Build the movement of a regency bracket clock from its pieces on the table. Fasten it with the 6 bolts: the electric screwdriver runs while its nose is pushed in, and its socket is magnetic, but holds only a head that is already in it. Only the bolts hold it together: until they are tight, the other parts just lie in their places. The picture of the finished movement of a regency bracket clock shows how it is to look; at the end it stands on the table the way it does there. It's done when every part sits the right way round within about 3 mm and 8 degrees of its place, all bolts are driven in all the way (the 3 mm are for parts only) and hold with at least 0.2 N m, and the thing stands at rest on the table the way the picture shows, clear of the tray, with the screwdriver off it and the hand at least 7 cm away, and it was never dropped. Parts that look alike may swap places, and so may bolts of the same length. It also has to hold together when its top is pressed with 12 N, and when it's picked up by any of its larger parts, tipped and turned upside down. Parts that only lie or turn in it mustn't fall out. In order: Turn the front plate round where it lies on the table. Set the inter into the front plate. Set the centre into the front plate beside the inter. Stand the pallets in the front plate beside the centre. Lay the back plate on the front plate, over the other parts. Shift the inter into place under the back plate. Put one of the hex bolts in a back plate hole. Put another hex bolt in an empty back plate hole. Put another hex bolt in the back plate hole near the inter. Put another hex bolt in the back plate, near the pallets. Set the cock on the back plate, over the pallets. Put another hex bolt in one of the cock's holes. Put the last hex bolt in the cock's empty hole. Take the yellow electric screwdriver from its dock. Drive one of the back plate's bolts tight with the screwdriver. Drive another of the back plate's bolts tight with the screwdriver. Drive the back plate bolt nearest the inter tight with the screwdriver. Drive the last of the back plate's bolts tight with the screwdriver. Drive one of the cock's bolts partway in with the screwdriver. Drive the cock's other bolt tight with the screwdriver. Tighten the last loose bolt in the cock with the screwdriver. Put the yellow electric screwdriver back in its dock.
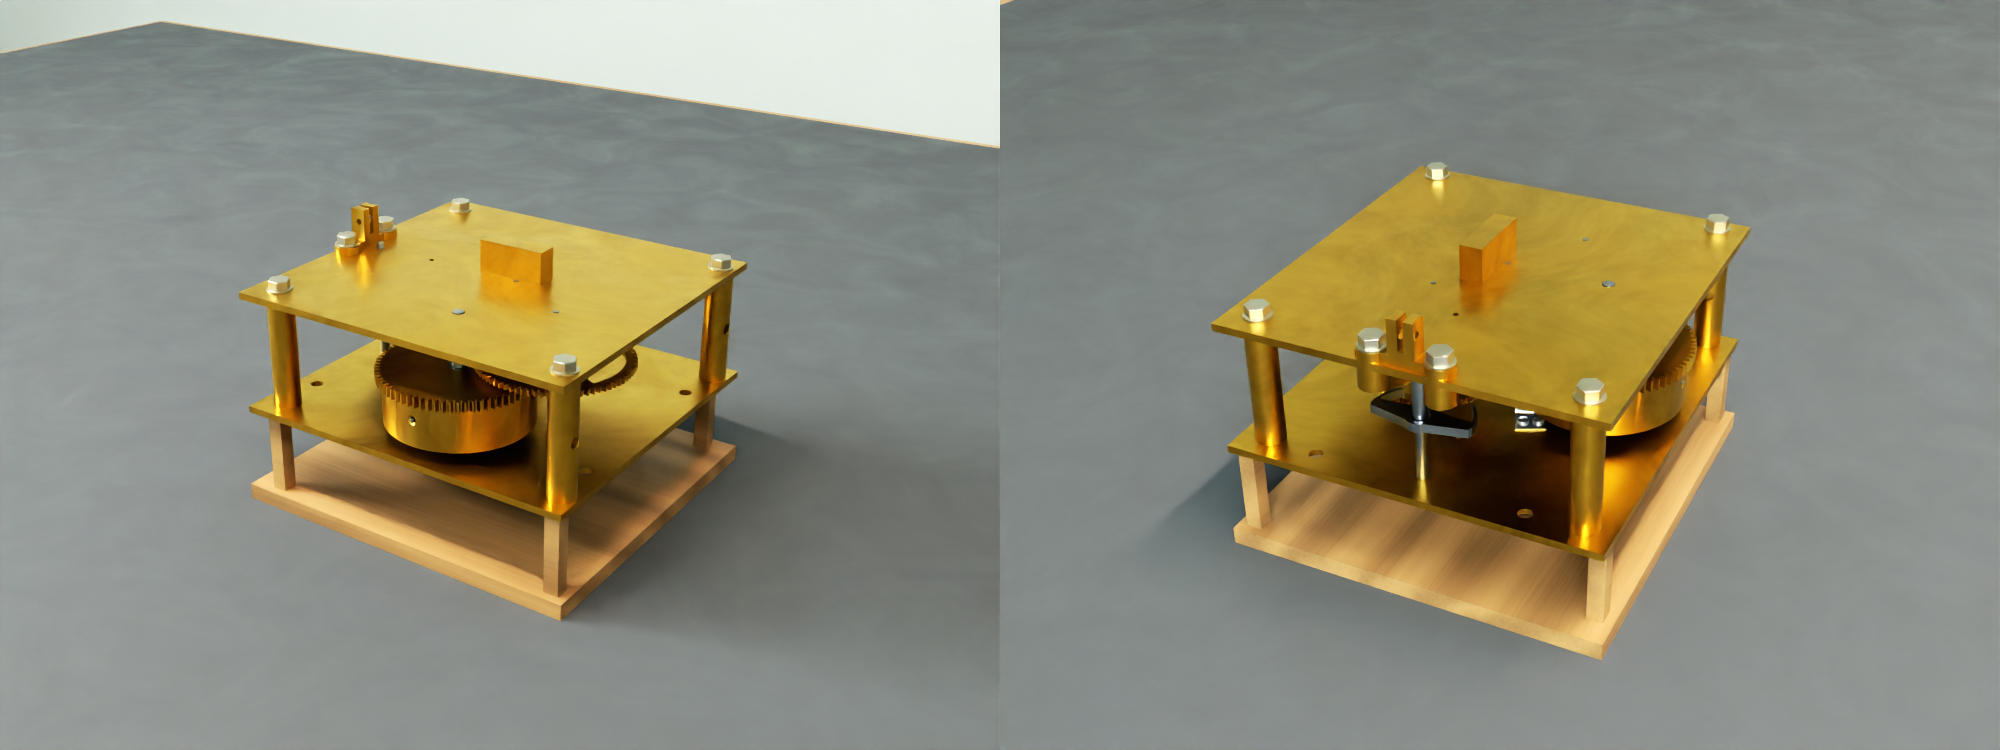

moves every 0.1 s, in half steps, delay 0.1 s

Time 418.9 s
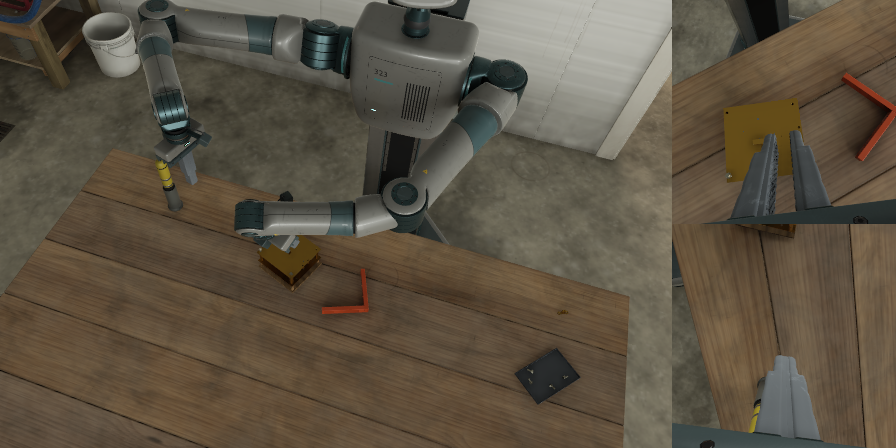C555 R410800490500600499441499419000e391735573 L479817453529589535577499436014e544752438

hold
hold
R504496501
hold
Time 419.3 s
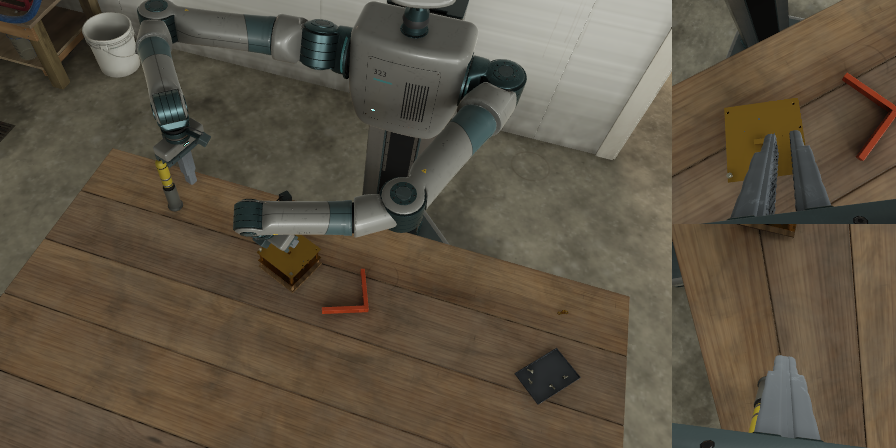C555 R410800491500600499441500419000e391735573 L479817453530589535577499436014e544752438

hold
R502500502 L502500502
R502510502e499512496 L502510502
R504526501e499530496 L504528501e495530505
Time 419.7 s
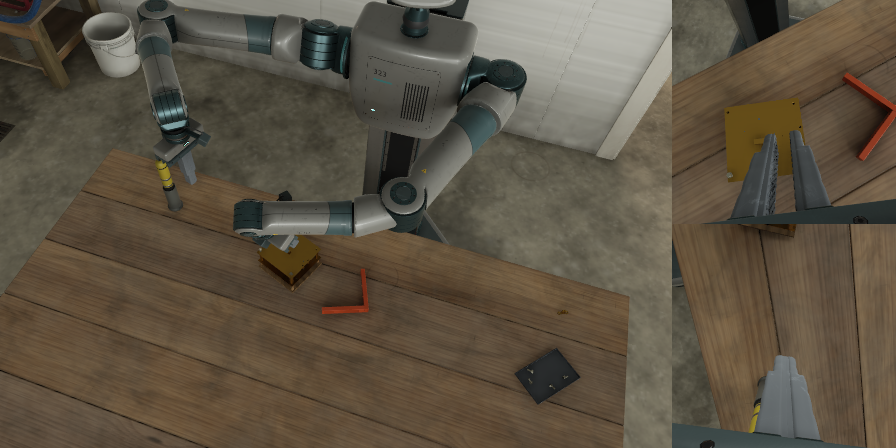C555 R410800491500600499441499419000e391735574 L479817453530589535577499436014e544752438

R504546501e499550496 L504546501e495550505
R502562502e499566496 L502562502e495568505
R502572502e500576498 L502572502e495578505
R502576502e500580498 L503576504e494582503
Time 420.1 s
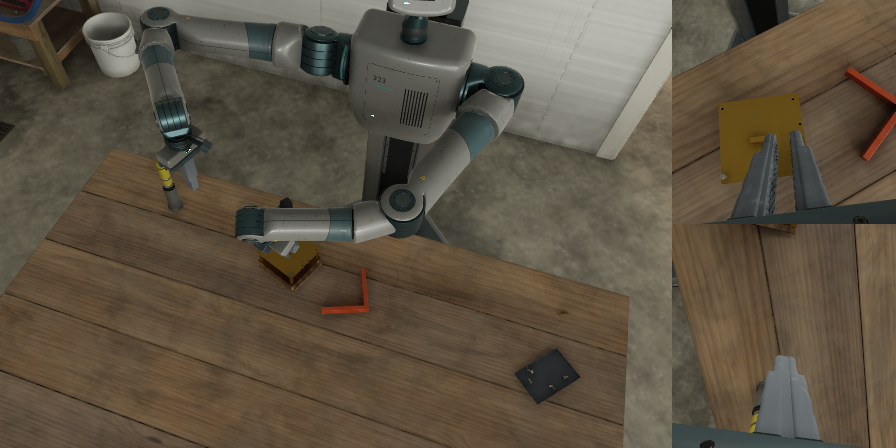C555 R410808491500600499441500419000e391741573 L479825453530589535577499436014e544758438

R502574502e500578498 L502574502e494578503
R502566502e500568498 L502564502e494568501
R502550502e502554498 L502550502
R502530502 L502530502
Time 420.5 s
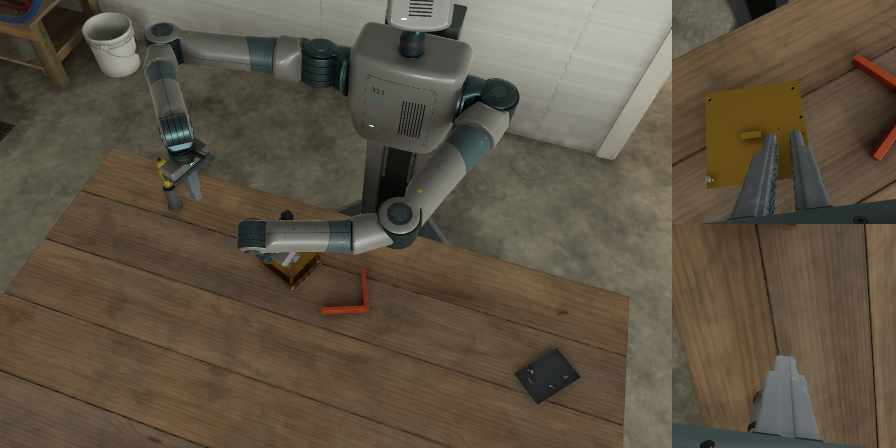C555 R410820491500600499441500419000e391753573 L479837453529589535577499436014e544770438

hold
hold
L505500503
hold
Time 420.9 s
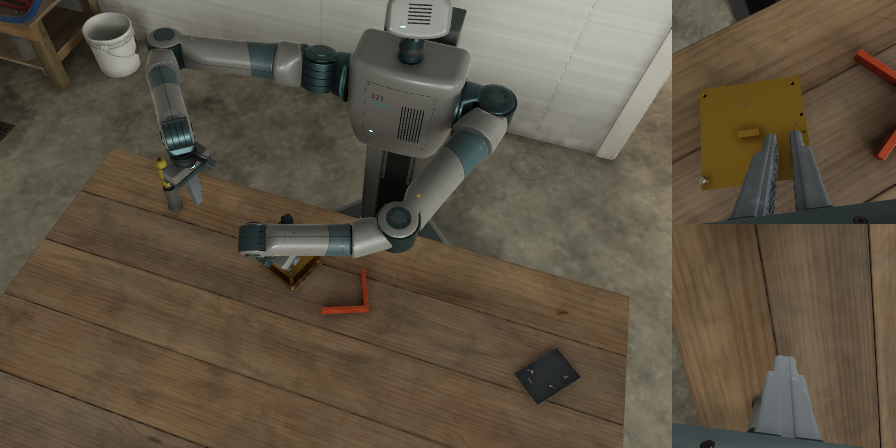C555 R410823491500600499441499419000e391757574 L479839453530589535577499436014e544775438

hold
hold
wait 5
L504494499498496500505
L511476496496484503500
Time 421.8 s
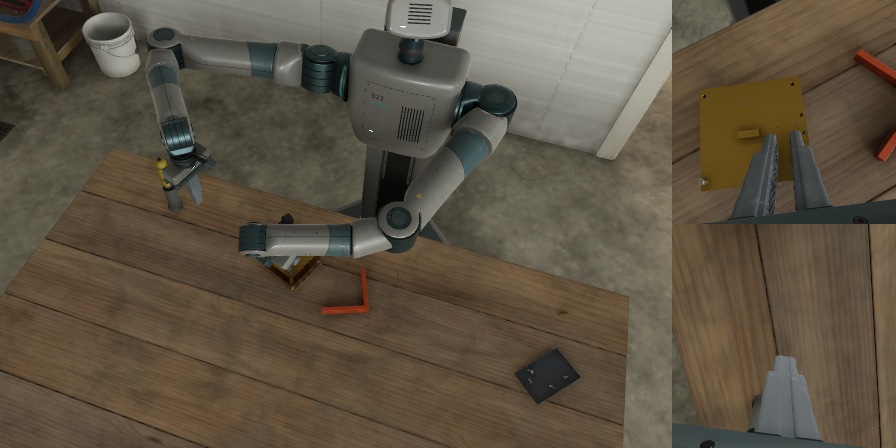C555 R410823491500600499441500419000e391757574 L479840453530589535577499436014e544775438

L524458489493468507500
L554448475492454512497
L584450463490446512500
L607460452494446511500
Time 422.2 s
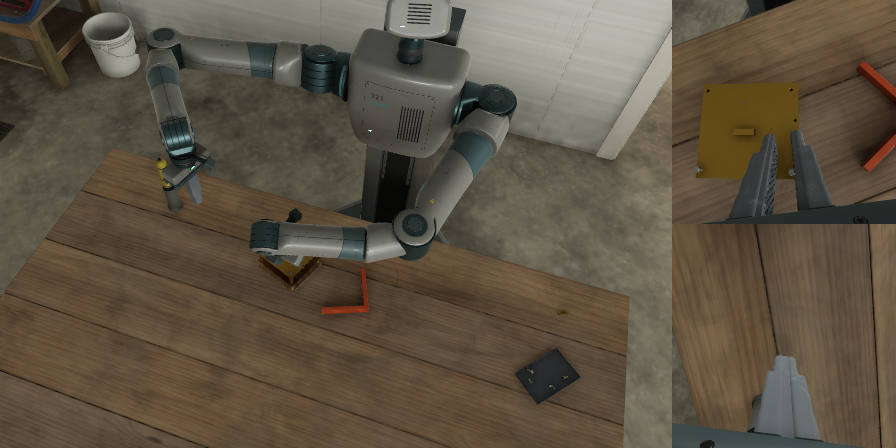C555 R410823491500600499441500419000e391757574 L483834451520591535587500450016e552773432

L619470450496450511500e673496427
L624480449500454508500
L629488450502460508500
L631492450503462506500
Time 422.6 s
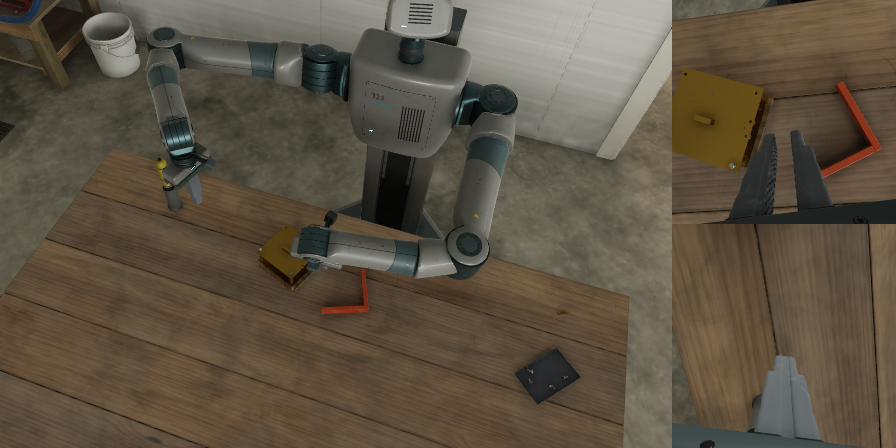C555 R410823491500600499441500419000e391757574 L501829443505593536597505476016e580772419

L632496447503466506500
L632500444503468506500
L632504444503470506500
L628508446505470505500e653508511
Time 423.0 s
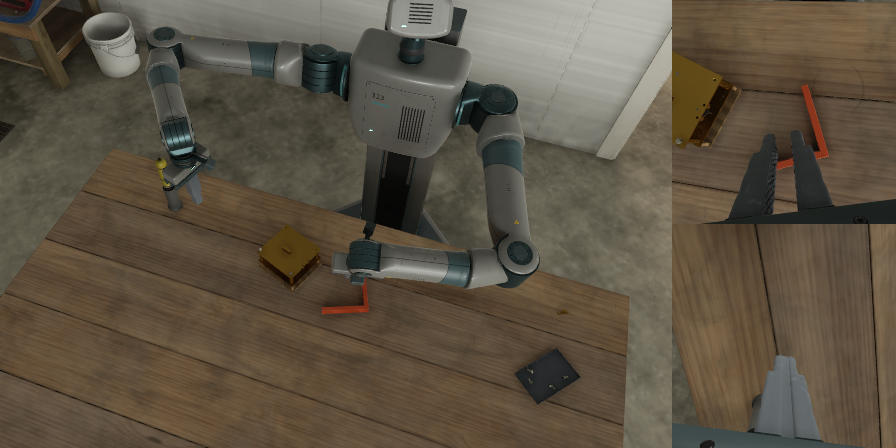C555 R410823491500600499441500419000e391757574 L522829434494593537600509495016e607774415

L626510449505470505500
L624510447505472505500
L626514447505472505500
L626514445505472505500
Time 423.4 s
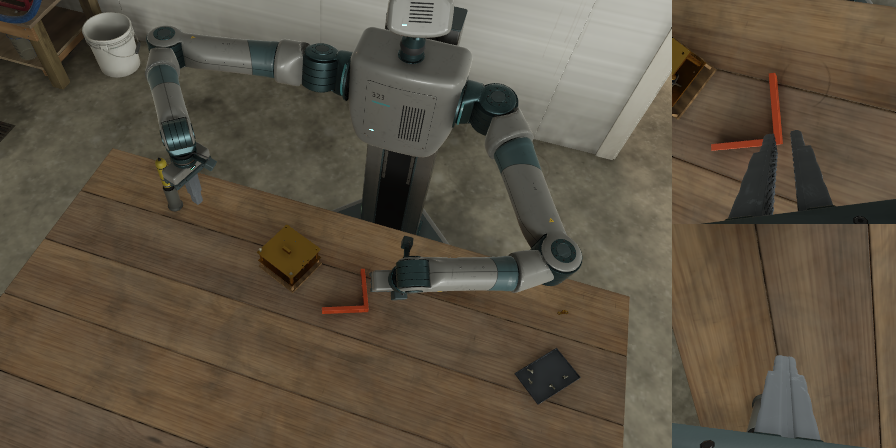C555 R410823491500600499441500419000e391757574 L542831426485591537599512512016e632775417

L623514443507472505500
L621514442507474505500
L620516438507474503500
L625518441507474503500
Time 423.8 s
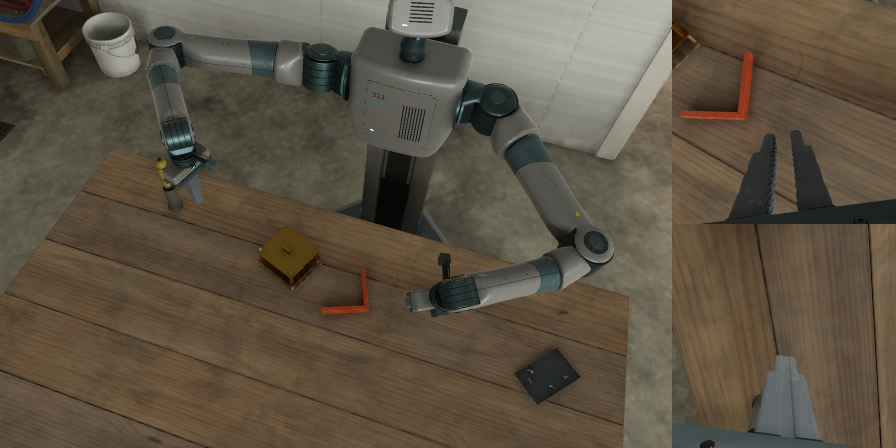C555 R410823491500600499441499419000e391757574 L561833416476589538595514527016e653777424

L628520446509474504500
L630522448509474504500
L629524450509474504500e577498550
L624522449509474504500
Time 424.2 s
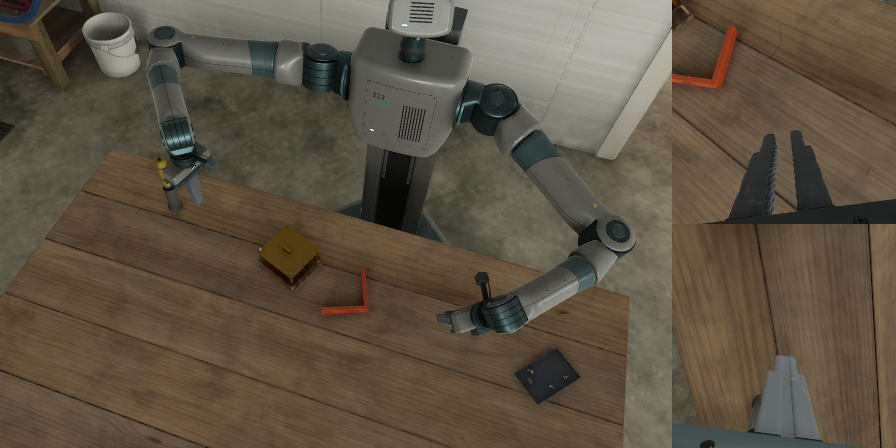C555 R410823491500600499441499419000e391757574 L581837407469587538590514541016e668778433

L623522449511474504500
L623522451511472506500
L623524453511472506500
L623524453513472506500
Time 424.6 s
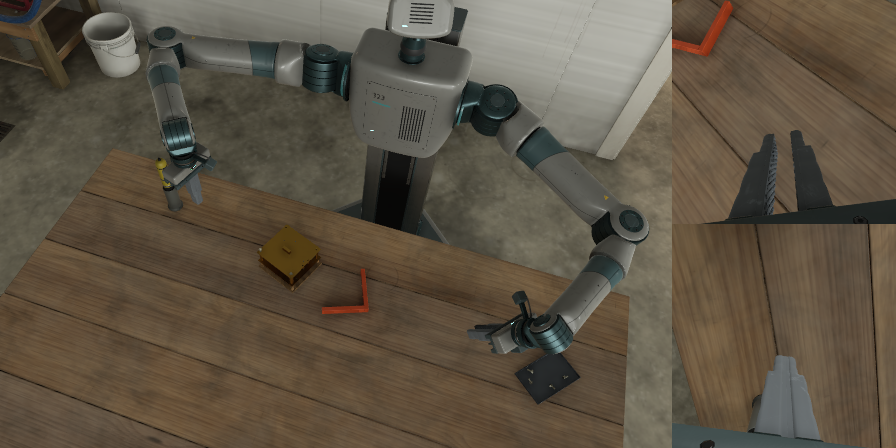C555 R410823491500600499441499419000e391757574 L601840399460583538582514555016e678778440

L619524450513472506500
L619524450515470505500
L621524450517468505500e500508500
L623528451522466506500
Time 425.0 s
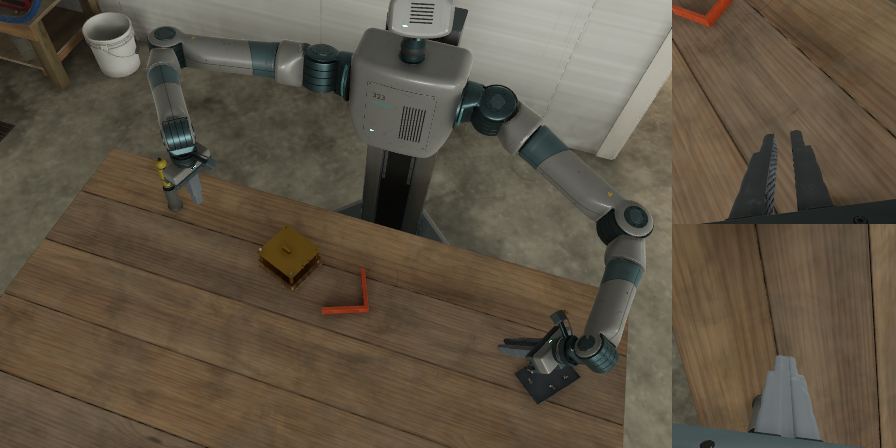C555 R410823491500600499441499419000e391757574 L620845391451579538572512568016e683779444

L619532454524466508500
L606536457524466508500
L587540465524468506500
L559548476517476503500
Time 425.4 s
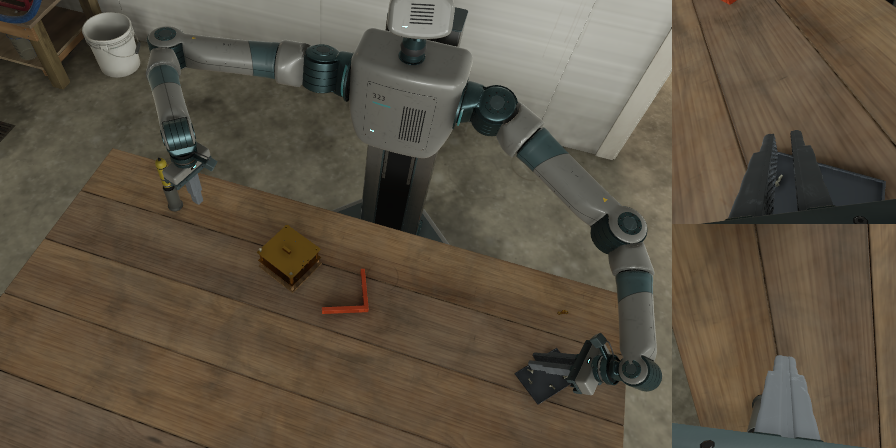C555 R410823491500600499441499419000e391757574 L638850383441571537557505582016e680782442

L533552490511486502500
L508550500
L495542505
L491526506
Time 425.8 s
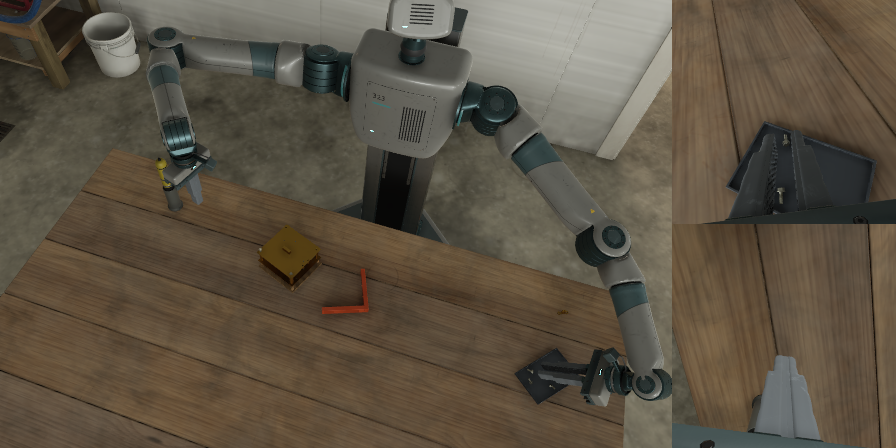C555 R410823491500600499441499419000e391757574 L644858381436567537550500587016e671788437

hold
hold
L498500502
hold
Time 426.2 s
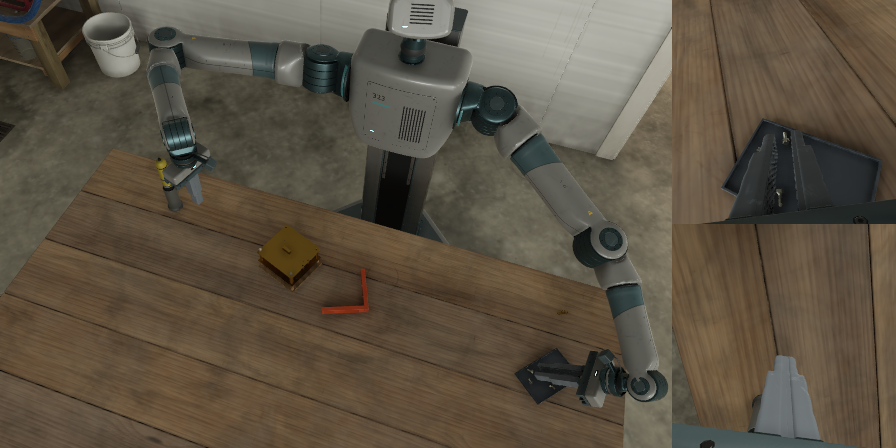C555 R410823491500600499441499419000e391757574 L643860381436568537550500587016e670790437

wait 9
L497500505
L491504508
L488510511
L486514513
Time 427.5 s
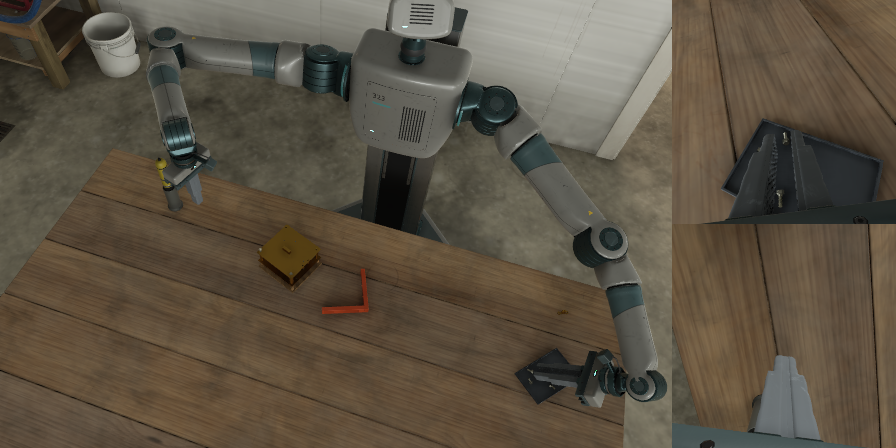C555 R410823491500600499441499419000e391757574 L642861382436568537550500587016e670790437

L484516513502502500500
L484514511
L485510509
hold
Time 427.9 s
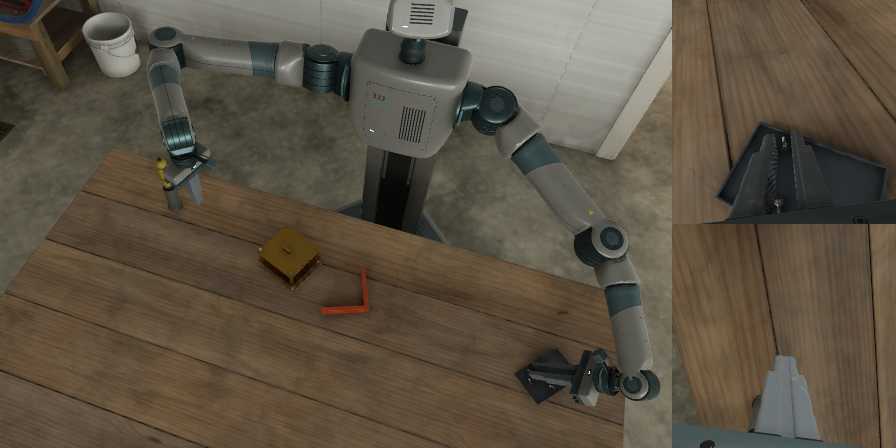C555 R410823491500600499441499419000e391757574 L640863383437568538551499586016e671791438

hold
L499500504
hold
L500500502500500500484
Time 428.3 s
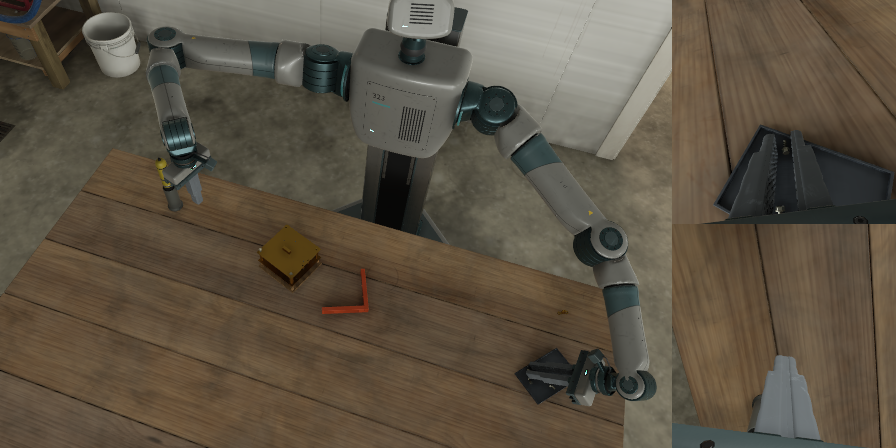C555 R410823491500600499441499419000e391757574 L639864384437568538551499586016e671792439

L500500502
hold
hold
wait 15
R493494504 L495486507489504498500e529480515
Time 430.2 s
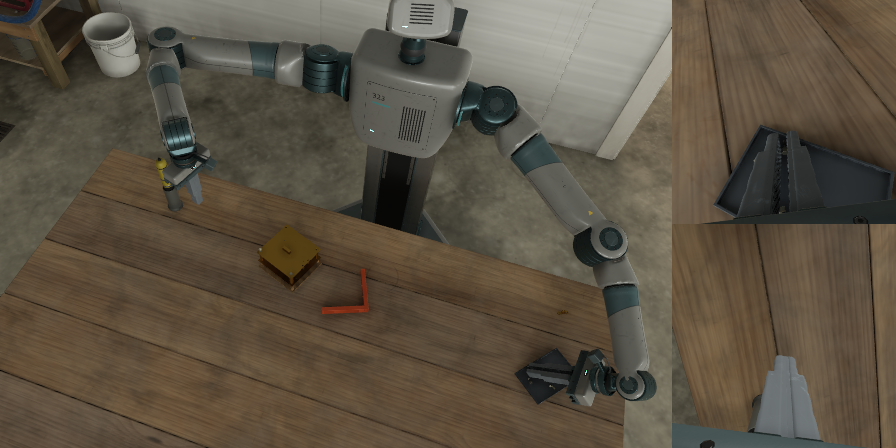C555 R410823491500600499441499419000e391757574 L639864384437567538551499586008e671792439

R483486509 L488468513479510496500
R468478514 L470450524469518496500
R455474521 L452442536462522495500
R447472523 L432440546462524495500
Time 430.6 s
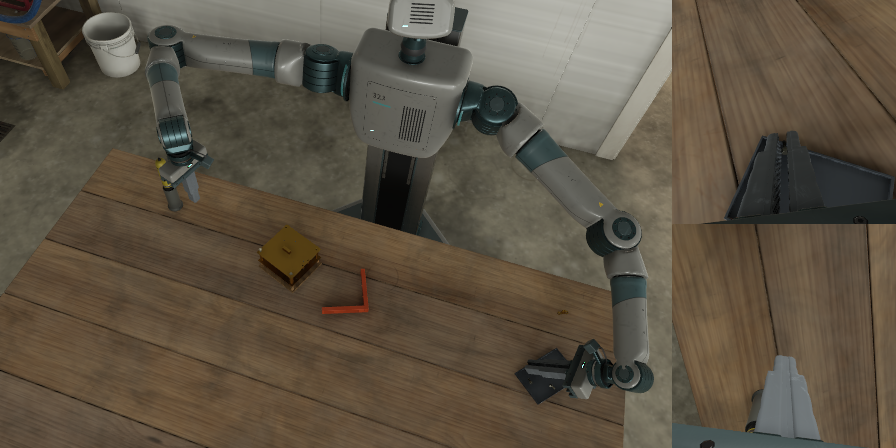C555 R407821492500600499441499419000e391757575 L637860386441573534556507582008e679787443

R445472519 L415440553463524497500
R450474516 L401440558467522496500
R462476514 L392446562469522496500
R474482513 L385450567471520496500
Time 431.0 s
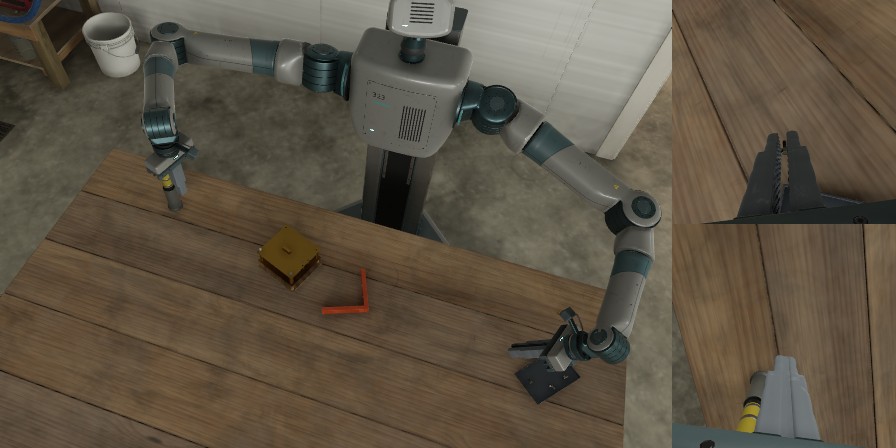C555 R399817494500600499441500419000e391757579 L623851393447581526567521572008e690779452

L381456570473520495500e509480504
L382460572477520496500
L384466574479518496500
L386470575479518496500
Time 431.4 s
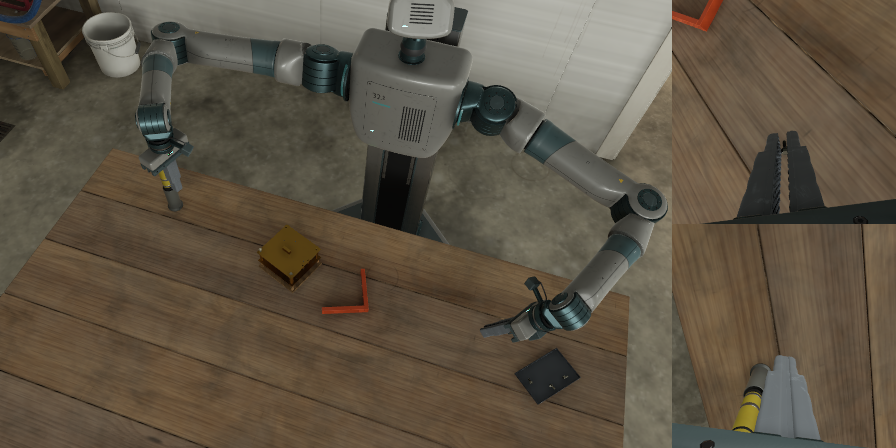C555 R396815496500600499441499419000e392758580 L605845404453586519575528560008e693776455

L386474575478518494500
L386472573480518494500
L388470573480518494500e449504447
L388470573482518493500
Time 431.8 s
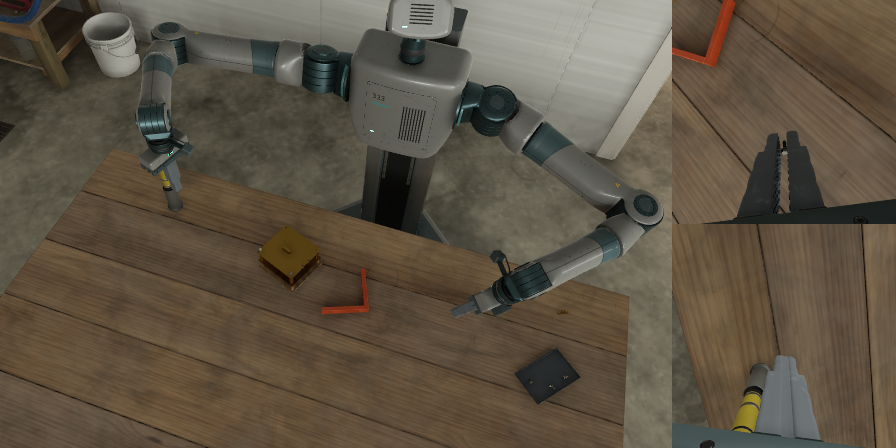C555 R396815496500600499441499419000e392758580 L586840415458590513581531549008e689776450

L388474573482516493500
L388476571482516493500
L390480573483516495500
L392484570483518495500
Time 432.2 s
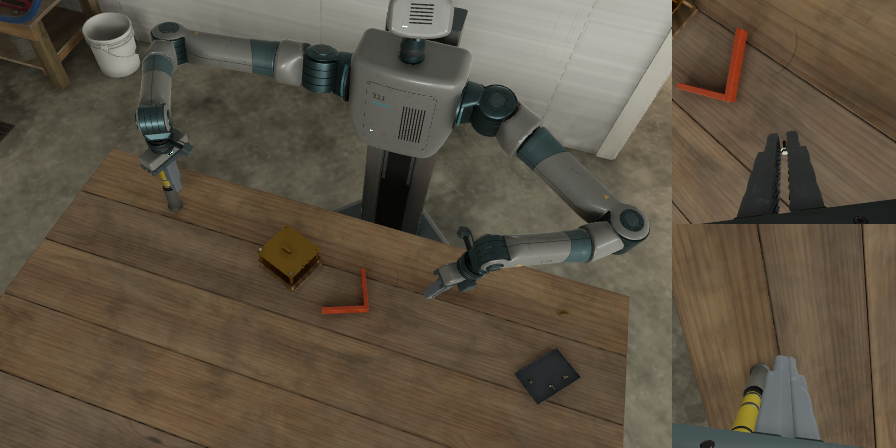C555 R396815496500600499441500419000e392758580 L568836427463593507587532538008e678777440

L390486571484518493500
L388488571484518493500e352506421
L384486572484518491500
L382486572482518491500
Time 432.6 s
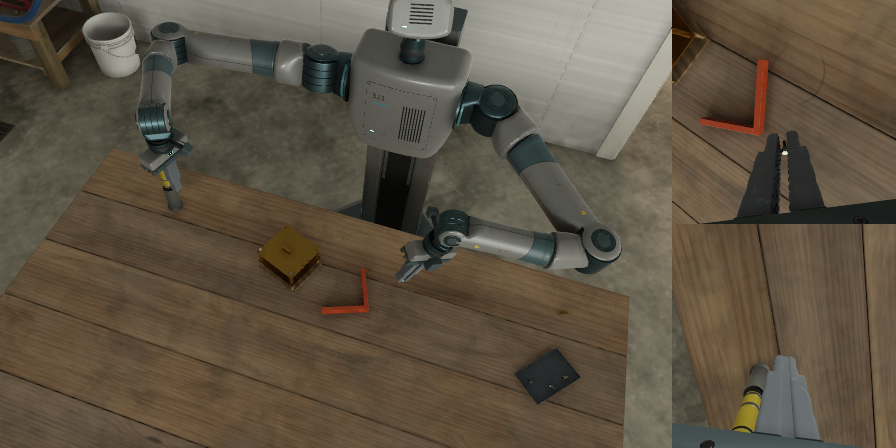C555 R396815496500600499441499419000e392758580 L550834437467594502591531527008e659780428

L381486577482518491500
L383488578484518491500
L383488580484518491500
L383490578484518491500
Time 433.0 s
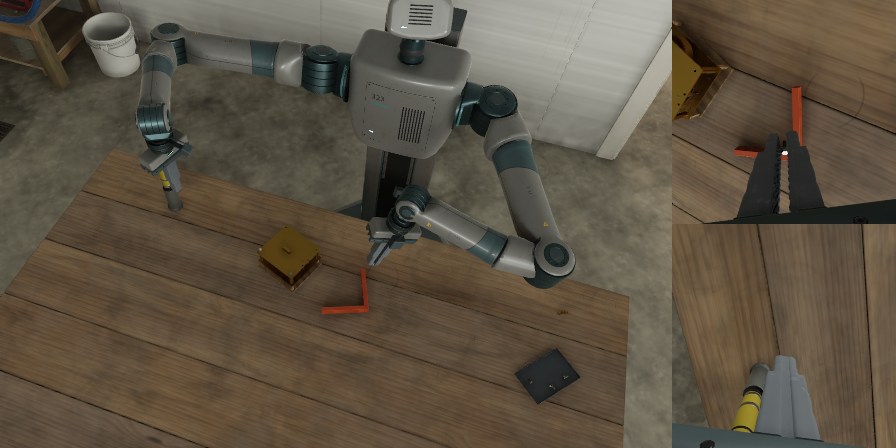C555 R396815496500600499441500419000e392758580 L531833449472596497595528515008e630779417

L382490574484518491500e298476499
Re499494496 L383494570484518489500
L383496570484520489500
L386498571481522487500
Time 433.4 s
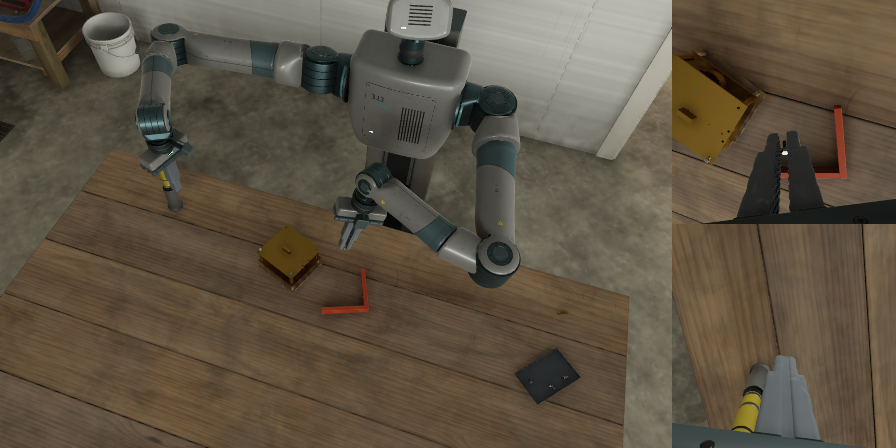C555 R396815496500600499441500419000e392759580 L512832461478597491597523503008e598776416

L386502575481522487500
L389504577481524485500
L388508575480524483500
L392510572480526482500
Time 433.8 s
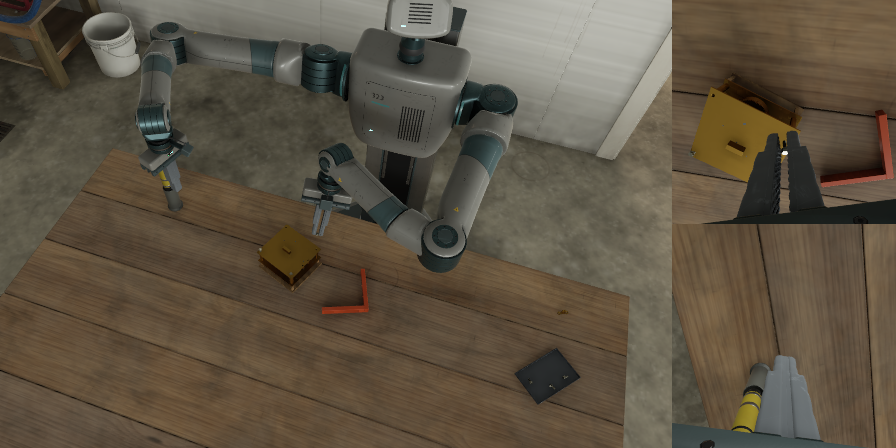C555 R396815496500600499441500419000e392758580 L493832472484597483598514489008e568772423

L401512566480528482500
L418518559482526483500
L436530545
L455540531493510495500
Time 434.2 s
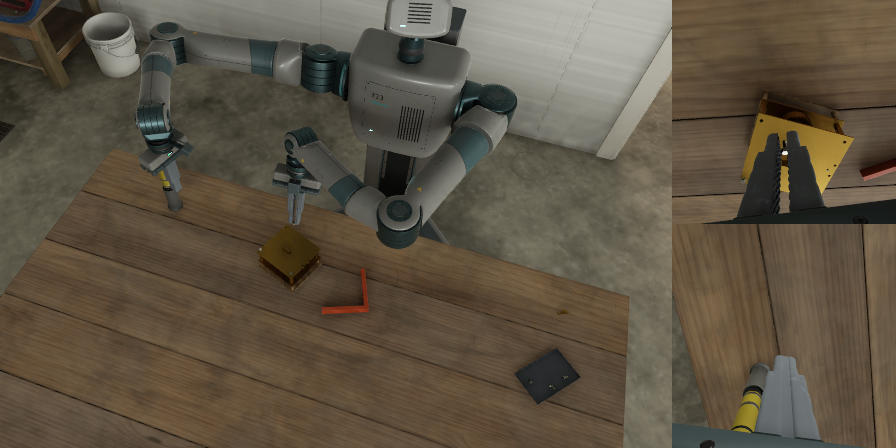C555 R396815496500600499441500419000e392758580 L477835482492596475596501474008e544768437

L475544517
L489540508
hold
L500512502
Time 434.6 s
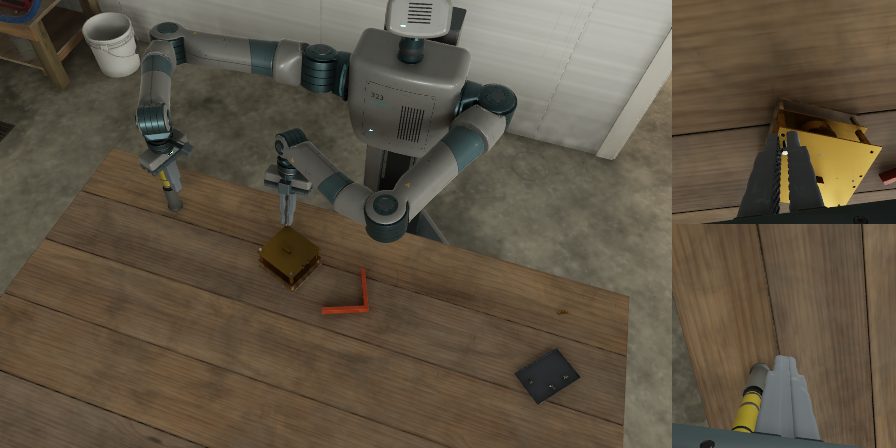C555 R396815496500600499441500419000e392758580 L473842485493596473596499471008e537771443

hold
hold
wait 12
L504502501
L505504503
